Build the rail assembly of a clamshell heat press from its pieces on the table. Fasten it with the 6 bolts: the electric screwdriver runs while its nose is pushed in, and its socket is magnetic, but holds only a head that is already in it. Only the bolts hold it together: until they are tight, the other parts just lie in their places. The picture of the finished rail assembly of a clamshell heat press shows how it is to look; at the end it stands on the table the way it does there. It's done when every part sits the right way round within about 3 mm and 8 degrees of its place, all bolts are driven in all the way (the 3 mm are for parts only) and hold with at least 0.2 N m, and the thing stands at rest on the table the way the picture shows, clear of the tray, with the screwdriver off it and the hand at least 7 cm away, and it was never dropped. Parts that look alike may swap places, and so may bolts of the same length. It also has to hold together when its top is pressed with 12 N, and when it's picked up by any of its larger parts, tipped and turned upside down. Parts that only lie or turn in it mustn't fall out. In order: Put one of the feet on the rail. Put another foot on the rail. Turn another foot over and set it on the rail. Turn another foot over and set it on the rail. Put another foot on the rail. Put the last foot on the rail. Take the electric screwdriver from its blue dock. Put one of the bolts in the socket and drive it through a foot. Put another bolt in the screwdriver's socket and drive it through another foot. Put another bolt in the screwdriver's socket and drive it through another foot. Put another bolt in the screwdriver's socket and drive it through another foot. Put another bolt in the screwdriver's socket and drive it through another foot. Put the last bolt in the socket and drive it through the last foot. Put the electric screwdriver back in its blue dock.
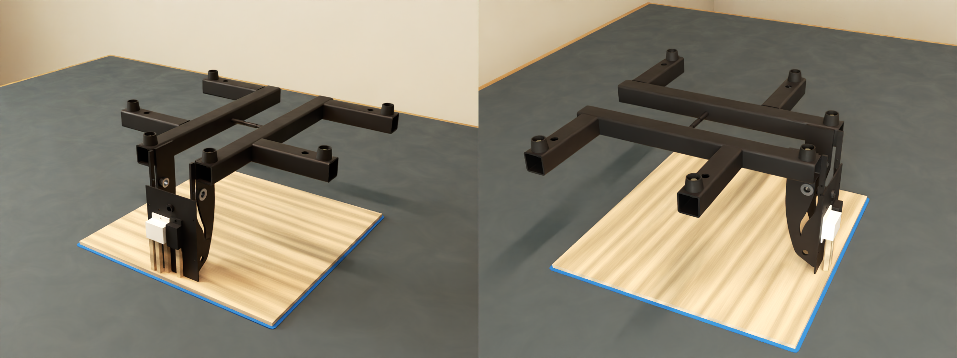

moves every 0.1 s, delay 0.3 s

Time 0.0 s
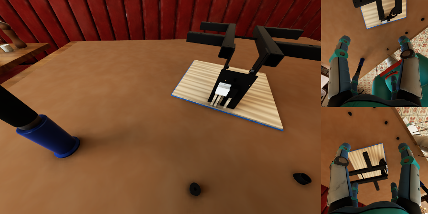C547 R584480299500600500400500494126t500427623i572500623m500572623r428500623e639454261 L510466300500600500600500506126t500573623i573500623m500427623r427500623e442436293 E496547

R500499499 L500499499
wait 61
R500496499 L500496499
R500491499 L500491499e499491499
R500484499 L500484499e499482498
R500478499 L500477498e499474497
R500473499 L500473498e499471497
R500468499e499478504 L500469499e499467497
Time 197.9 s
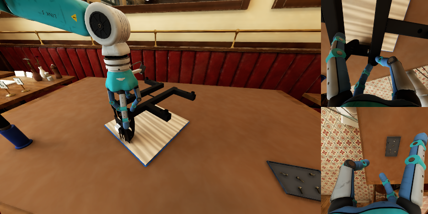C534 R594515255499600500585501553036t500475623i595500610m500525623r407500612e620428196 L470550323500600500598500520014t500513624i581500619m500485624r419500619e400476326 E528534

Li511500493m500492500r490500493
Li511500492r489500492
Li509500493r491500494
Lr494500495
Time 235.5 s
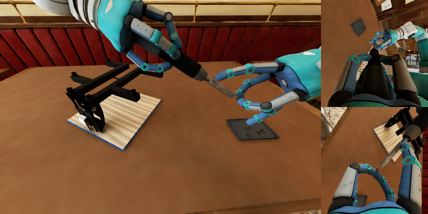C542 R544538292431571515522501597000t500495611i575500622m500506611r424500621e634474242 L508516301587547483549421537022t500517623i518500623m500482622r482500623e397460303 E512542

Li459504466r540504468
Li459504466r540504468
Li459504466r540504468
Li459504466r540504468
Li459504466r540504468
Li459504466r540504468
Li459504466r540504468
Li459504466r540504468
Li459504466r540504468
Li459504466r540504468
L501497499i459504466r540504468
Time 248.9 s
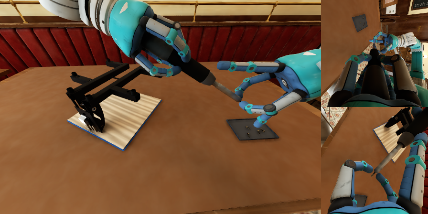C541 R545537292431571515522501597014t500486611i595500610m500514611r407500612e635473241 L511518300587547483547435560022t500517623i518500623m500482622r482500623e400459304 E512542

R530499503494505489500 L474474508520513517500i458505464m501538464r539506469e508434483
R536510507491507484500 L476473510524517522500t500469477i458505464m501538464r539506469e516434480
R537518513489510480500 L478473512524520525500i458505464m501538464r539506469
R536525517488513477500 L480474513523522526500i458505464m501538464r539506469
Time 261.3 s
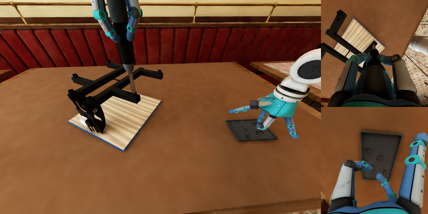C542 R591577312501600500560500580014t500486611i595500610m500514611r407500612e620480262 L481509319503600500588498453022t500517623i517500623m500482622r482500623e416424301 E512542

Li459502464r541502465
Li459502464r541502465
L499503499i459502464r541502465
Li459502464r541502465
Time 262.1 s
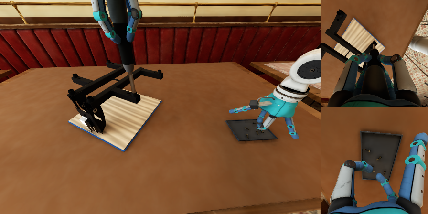C542 R591577312501600500560500580014t500486611i595500610m500514611r407500612e620480262 L481510319503600500588497453022t500517623i517500623m500482622r482500623e416424301 E512542

Li459503464r541502465
Li459503464r541502465
Li459503464m500539467r541502465
Li459503464r541502465
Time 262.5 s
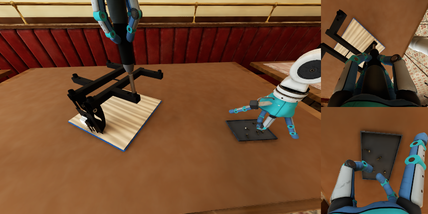C542 R591577312501600500560500580014t500486611i595500610m500514611r407500612e620480262 L481510319503600500588497453022t500517623i517500623m500482622r482500623e416424301 E512542

Li459503464r541502465
Li459503464r541502465
Li459503464r541502465
Li459503464r541503465
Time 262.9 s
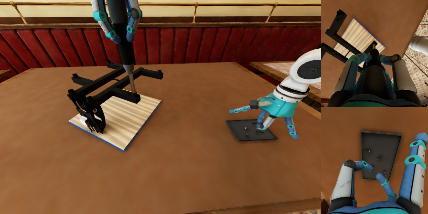C542 R591577312501600500560500580014t500486611i595500610m500514611r407500612e620480262 L481510319503600500588497453022t500517623i517500623m500482622r482500623e416424301 E512542

Li459503464r541503465
Li459503464r541503465
Li459503463r541503464
Li459503463r542503464
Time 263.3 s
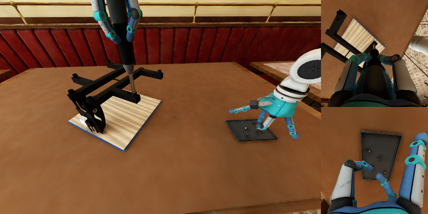C542 R591577312501600500560500580014t500486611i595500610m500514611r407500612e620480262 L481510319503600500588497453022t500517623i517500623m500482622r482500623e416424301 E512542

Li459503463r541503464
Li459503464r541503464
Li459503464r541503464
Li459503464r541503464
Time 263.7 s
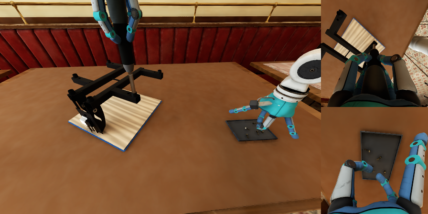C542 R591577312501600500560500580014t500486611i595500610m500514611r407500612e620480262 L481510319503600500588497453022t500517623i517500623m500482622r482500623e416424301 E512542

Li459503464r541503464
Li459503464r541503465
Li459503464r541503465
Li459503464r541503465
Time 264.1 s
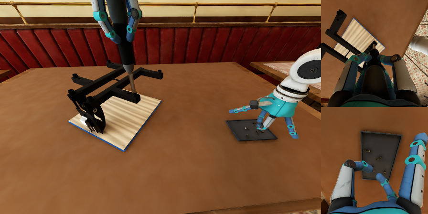C542 R591577312501600500560500580014t500486611i595500610m500514611r407500612e620480262 L481510319503600500588497453022t500517623i517500623m500482622r482500623e416424301 E512542

Li459503463r541503464
Li459503463r542503464
Li459503464r541503465
Li459503464r541503465
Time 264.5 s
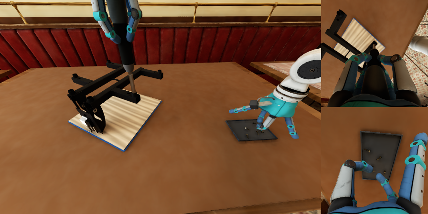C542 R591577312501600500560500580014t500486611i595500610m500514611r407500612e620480262 L481510319503600500588497453022t500517623i517500623m500482622r482500623e416424301 E512542

Li459503464r541503465
Li459503464r542503465
Li459503464r542503465
Li459503464r542503465
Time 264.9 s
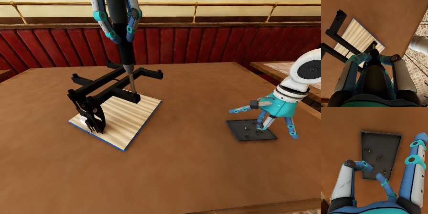C542 R591577312501600500560500580014t500486611i595500610m500514611r407500612e620480262 L481510319503600500588497453022t500517623i517500623m500482622r482500623e416424301 E512542

Lt500470478i459503464m500539468r542503464
Li459503464r542503464
L499503499i459503464r542503464
Li459503464r542503464
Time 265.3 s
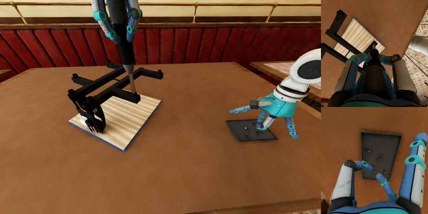C542 R591577312501600500560500580014t500486611i595500610m500514611r407500612e620480262 L481510319503600500588497453022t500517623i517500623m500482622r482500623e416424301 E512542

Li459503464r542503464
Li459503464r542503464
Li459503464r542503464
Li459503464r542503464
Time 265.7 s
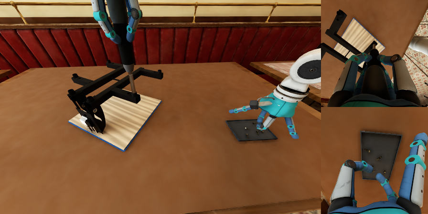C542 R591577312501600500560500580014t500486611i595500610m500514611r407500612e620480262 L481510319503600500588497453022t500517623i517500623m500482622r482500623e416424301 E512542

Li459503464r542503464
Li459503464r542503464
Li459503464r542503464
Li459503464r542503464
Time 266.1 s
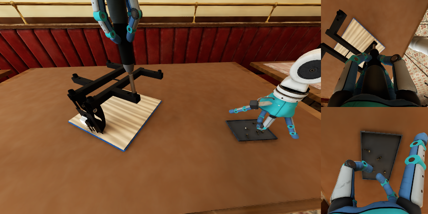C542 R591577312501600500560500580014t500486611i595500610m500514611r407500612e620480262 L481510319503600500588497453022t500517623i517500623m500482622r482500623e416424301 E512542

Li459503464r542503464
Li459503464r542503464
Li459503464r542503464
Li459503464r542503464
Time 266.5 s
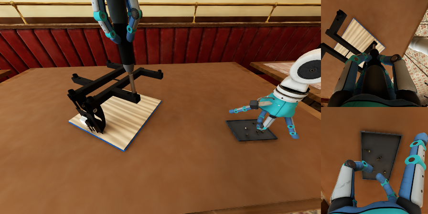C542 R591577312501600500560500580014t500486611i595500610m500514611r407500612e620480262 L481510319503600500588497453022t500517623i517500623m500482622r482500623e416424301 E512542

Li459503464r542503464
Li459503464r542503464
Li459503464r542503464
Li459503464r542503464
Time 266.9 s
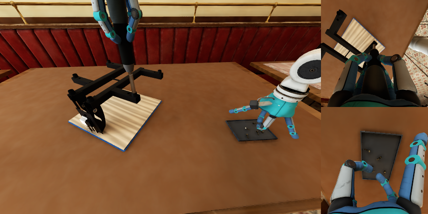C542 R591577312501600500560500580014t500486611i595500610m500514611r407500612e620480262 L481510319503600500588497453022t500517623i517500623m500482622r482500623e416424301 E512542

Li459503464r542503464
Li459503464r542503464
Li459503464r542503464
Li459503464r542503464
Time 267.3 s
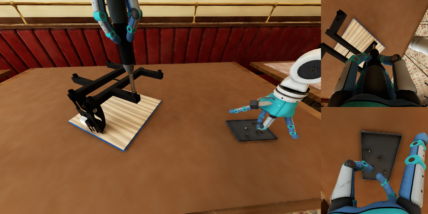C542 R591577312501600500560500580014t500486611i595500610m500514611r407500612e620480262 L481510319503600500588497453022t500517623i517500623m500482622r482500623e416424301 E512542

Li459503464r542503464
Li459503464r542503464
Li459503464r542503464
Li459503464r542503464
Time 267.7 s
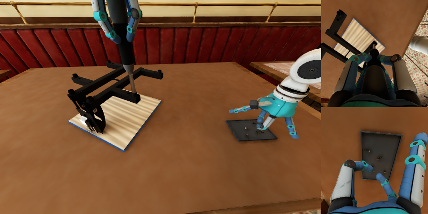C542 R591577312501600500560500580014t500486611i595500610m500514611r407500612e620480262 L481510319503600500588497453022t500517623i517500623m500482622r482500623e416424301 E512542

Li459503464r542503464
Li459503464r542503464
Li459503464r542503464
Li459503464r542503464
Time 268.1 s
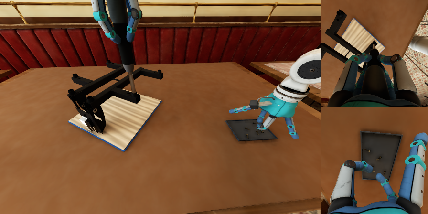C542 R591577312501600500560500580014t500486611i595500610m500514611r407500612e620480262 L481510319503600500588497453022t500517623i517500623m500482622r482500623e416424301 E512542

Li459503464r542503464
Li459503464r542503464
Li459503464r542503464
Li459503464r542503464
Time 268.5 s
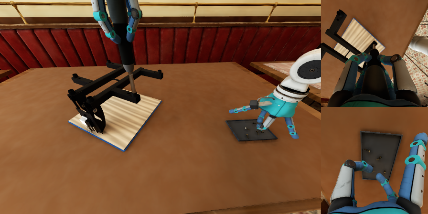C542 R591577312501600500560500580014t500486611i595500610m500514611r407500612e620480262 L481510319503600500588497453022t500517623i517500623m500482622r482500623e416424301 E512542

Li459503464r542503464
R499500500 L499502499i459503464r542503464
R498504502 L499497498i459503464r542503464
R496510504500501500500 L499490498i459503464r542503464
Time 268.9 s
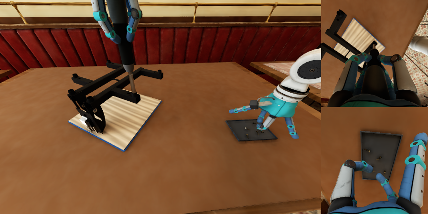C542 R591577312501600500560500580014t500486611i595500610m500514611r407500612e620480262 L481510319503600500588497453022t500517623i517500623m500482622r482500623e416424301 E512542

R494516505 L499482499i459503464r542503464
R494519504500501500500 L500475498500499497500i459503464r542503464
R496516502 L500478493498497491500i459503464r542503464
R499512500 L500487489497496486500i459503464r542503464
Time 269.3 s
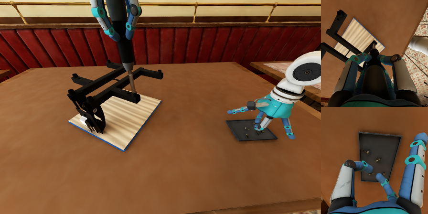C542 R589581313500600500561500579014t500486611i595500610m500514611r407500612e617484264 L480508319503600500588497453022t500517623i517500623m500482622r482500623e415423300 E512542

R500507499 L500494488496496484500i459503464m499539469r542503464
R500503499 L500498488495496484500i459503464m499539469r542503464
R500501499 L501500489495496484500i459503464m499539469r542503464
Rt500504500m500495500 L501502490495496484500i459503464r542503464e476513494
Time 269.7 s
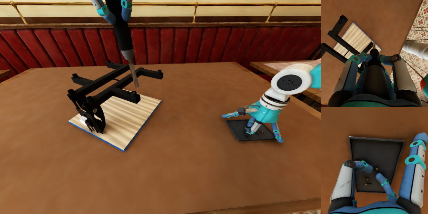C543 R586587316500600499561500579014t500486611i595500610m500514611r407500612e612488266 L478500317518598498589483458022t500517623i517500623m500482622r482500623e402423297 E512542

L502505491495496484500i459503464r542503464
Rt500504501 L503507492495496484500i459503464r542503464
Rt500504501m500496501 L503507492494496483500t500469477i459503463m499539468r542503463
Rt500504501m500496501 L503507493494497483500i459503463m499539468r542503463
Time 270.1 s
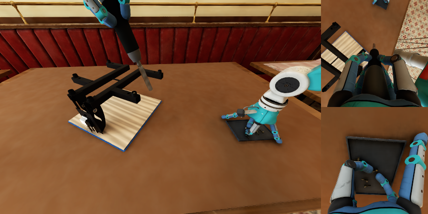C542 R588588315501600500561500579009t500488610i595500610m500511610r407500612e614489265 L482502312542591492584459465022t500517623i517500623m500482622r482500623e394430294 E512542

Rt500504501m500496501 L503508494494497484500i459503464r542503464
L504508495494497484500t500470478i459503464m499539469r542503464
Rt500502498i500500499m500496497r497500498 L505507495494497484500i459503464m499539469r542503464
Ri499500501m500496496r499500499 L505508495493497484500i459503464m499539469r542503464
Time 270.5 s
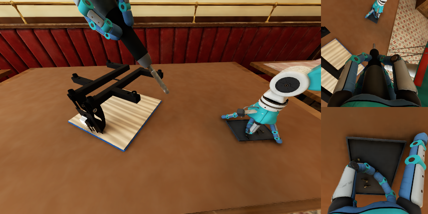C542 R588588315501600500561500579000t500494611i595500610m500506611r407500612e614489265 L484506308563577488572436474022t500517623i517500623m500482622r482500623e385441293 E512542

Ri498500502r501500500 L506510495493497485500t500469477i459503463m499539468r542503463
Rr502500501 L507511496494498486500i459503463m499539468r542503463
Ri499500501r504500503 L508508496496498489500i459503464m499539469r542503464
Rt500503498i498500501m500495497r504500503 L507504497497499494500t500470478i459503464m499539469r542503464
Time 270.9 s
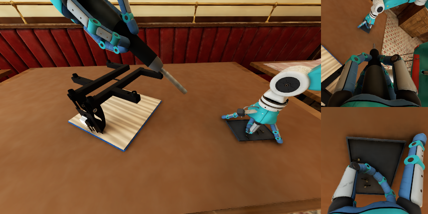C542 R588588315500600500561500579000t500494610i593500611m500505610r406500611e614489265 L487510306580558484556419484022t500517623i517500623m500482622r482500623e380455293 E512542

Ri497500502r504500503 Li459503464m499539469r542503464
Rt500504497m500494496r505500503 L501498499500500499500i459503464m499539469r542503464
Rt500505497i495500504m500493496r505500504 Li459503464m499539469r542503464
Ri494500504m500492495r505500503 Li459503464m499539469r542503464
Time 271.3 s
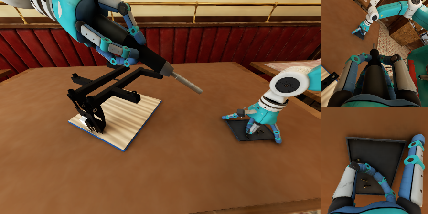C541 R590589310500600500562500578000t500494610i591500613m500506610r410500614e615490260 L491514302587546482545411490022t500517623i517500623m500482622r482500623e380464292 E512542

Rt500506496m500491494r506500504 Li459503464m499539469r542503464
Rt500507495m500490493 L500498499i459503464m499539469r542503464
Ri494500504m500489492 Li459503464m499539469r542503464
Rr506500503 Li459503464m499539469r542503464
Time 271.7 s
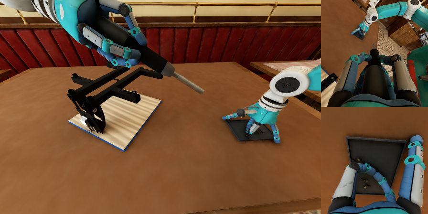C542 R588588315501600500561500579000t500494610i589500614m500506610r412500615e614489265 L490514305587546483545411490022t500517623i517500623m500482622r482500623e379464293 E512542

Li459503464m499539469r542503464
Ri494500504r506500503 Li459503464m499539469r542503464
R500501498 Li459503464m499539469r542503464
Li459503464m499539469r542503464
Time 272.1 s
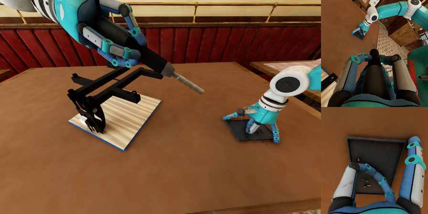C542 R588588315500600500561500579000t500495610i588500615m500505610r414500616e614489265 L490514305587546483545411490022t500517623i517500623m500482622r482500623e379464293 E512542

R500498498t500505496m500492494r504500503 Li459503464m499539469r542503464
R500492498t500502498i496500503m500496497r503500502 Li459503464m499539469r542503464
R499483498i498500501r502500502 Li459503464m499539469r542503464
R496471497500500501500i501500499r499500500 Li459503464m499539469r542503464
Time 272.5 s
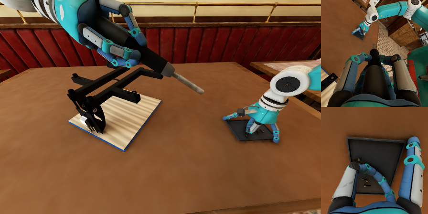C542 R588588315500600500561500579000t500495610i587500616m500505610r415500616e615489265 L490514305587546483545411490022t500517623i517500623m500482622r482500623e379464293 E512542

R489463495501498505500i504500497r497500498 Li459503464m499539469r542503464
R481459490503494510500i502500498r497500498 Li459503464m499539469r542503464
R475459487504491515500t500502499i502500499 Li459503464m499539469r542503464
R471460487506489519500r498500499 Lt500469477i459503464m499539469r542503463
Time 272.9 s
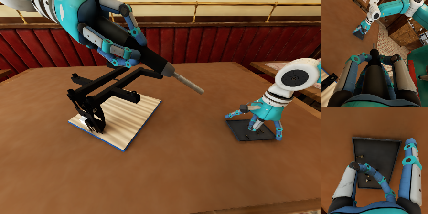C542 R588580309499600500562501579000t500495610i584500617m500505610r416500618e619482258 L491514302587546482545411490022t500517623i517500623m500482622r482500623e380465292 E512542

R470462487507488520500 Li459503464m499539469r542503463
R469464486508488521500i501500499 Li459503464m499539469r542503463
R468465486509488522500i502500499 Li459503464m499539469r542503464
R467466486510488521500 Li459503464m499539469r542503464
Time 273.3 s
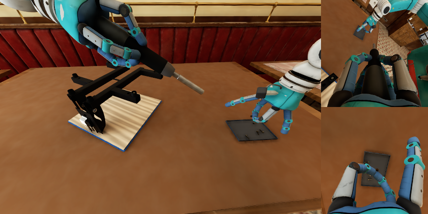C541 R576563305475597506549507587000t500495610i587500616m500505610r413500616e629475250 L491514302587546482545411490022t500517623i517500623m500482622r482500623e380465292 E512542

R467469486511490519500t500503498i500500499e510502484 Li459503464m499539469r542503464
R467473485510492517500i501500499 Li459503464m499539469r542503464
R469478486508494513500i500500499 Li459503464m499539469r542503463
R472484487505496508500i499500500 Li459503464m499539469r542503463
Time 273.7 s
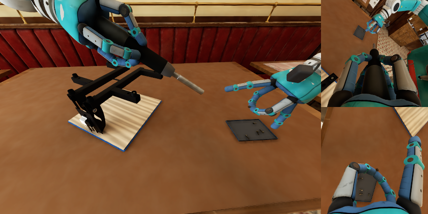C541 R561548299445583512530506595000t500495610i589500614m500505610r413500616e634476241 L491514302587546482545411490022t500517623i517500623m500482622r482500623e380465292 E512542

R477489489502498504500 Li459503464m499539469r542503463
R484494492i499500501 Li459503464m499539469r542503464
R491497495500500501500 Li459503464m499539469r542503463
Li459503464m499539469r542503463
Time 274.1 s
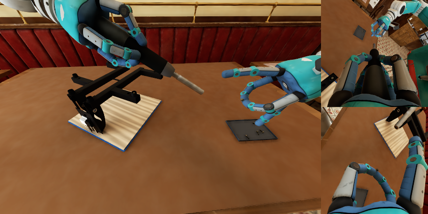C542 R547539298432572515521500598000t500495610i588500615m500505610r413500616e634476245 L490514305587546483545411490022t500517623i517500623m500482622r482500623e379464293 E512542

Li459503464m499539469r542503463
Li459503464m499539469r542503463
Li459503464m499539469r542503463
Li459503464m499539469r542503463
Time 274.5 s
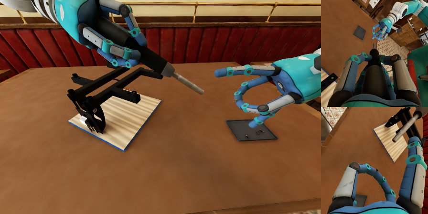C542 R544539296431571514521501598000t500495610i587500615m500505610r413500616e634476246 L490514305587546483545411490022t500517623i517500623m500482622r482500623e379464293 E512542

Rt500502499 Li459503464m499539469r542503463
Li459503464m499539469r542503463
Li459503464m499539469r542503463
Li459503464m499539469r542503463
Li459503464m499539469r542503463
Li459503464m499539469r542503463
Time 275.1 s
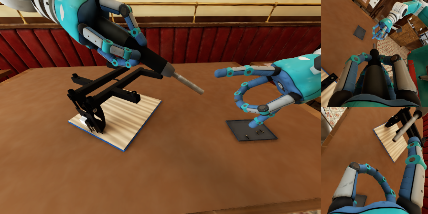C542 R544539296431571514521501598000t500495610i587500615m500505610r413500616e634476246 L490514305587546483545411490022t500517623i517500623m500482622r482500623e379464293 E512542

Li459503464m499539469r542503463
Li459503464m499539469r542503463
Li459503464m499539469r542503463
Li459503464m499539469r542503463
Li459503464m499539469r542503463
Li459503464m499539469r542503463
Rm500495497 Li459503464m499539469r542503463
Li459503464m499539469r542503463
Li459503464m499539469r542503463
Rt500503498 Li459503464m499539469r542503463
Li459503464m499539469r542503463
Li459503464m499539469r542503463
Li459503464m499539469r542503463
Li459503464m499539469r542503463
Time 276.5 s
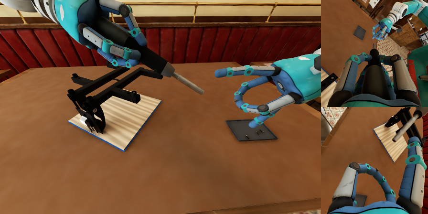C542 R544539296431571514521501598000t500495610i587500615m500505611r413500616e634476246 L490514305587546483545411490022t500517623i517500623m500482622r482500623e379464293 E512542

Li459503464m499539469r542503463
Li459503464m499539469r542503463
Li459503464m499539469r542503463
Li459503464m499539469r542503463
Li459503464m499539469r542503463
Li459503464m499539469r542503463
Li459503464m498539469r542503463
Li459503464m498539469r542503463
Li459503464m498539469r542503463
Li459503464m498539469r542503463
Li459503464m498539469r542503463
Li459503464m498539469r542503463
Li459503464m498539469r542503463
Li459503464m498539469r542503463
Li459503464m498539469r542502463
Li459503464m498539469r542502463
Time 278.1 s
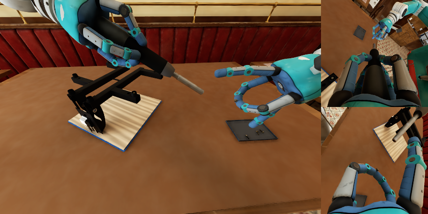C542 R544539296431571514521501598000t500495610i587500615m500505611r413500616e634476246 L490514305587546483545411490022t500517623i517500623m500482622r482500623e379464293 E512542

Li459503464m498539469r542502463
Rm500495496 Li459503464m498539469r542502463
Li459503464m498539469r542502463
L501498499501501499500i459503464m498539469r542502463
L505498499505503499500i459503464m498539469r542502463
L509498499510505498500i459503464m498539469r542502463
L513498499513507497500i459503464m498539469r542502463
L514499499513508497500i459503464m498539469r542502463
L513499499514508497500i459503464m498539469r542502463
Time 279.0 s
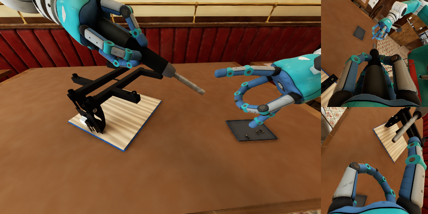C542 R544539296431571514521501598000t500495610i587500615m500505611r413500616e634476246 L492514305587546483543411484022t500517623i517500623m500482622r482500623e380465295 E512542

L514499498514508497500i459503464m498539469r542502463
L515499498514507497500i459503464m498539469r542502463
L516500498512506497500i459503464m498539469r542502463e514503510
Re500498501 L516503497507504498500i459503464m498539469r542502463
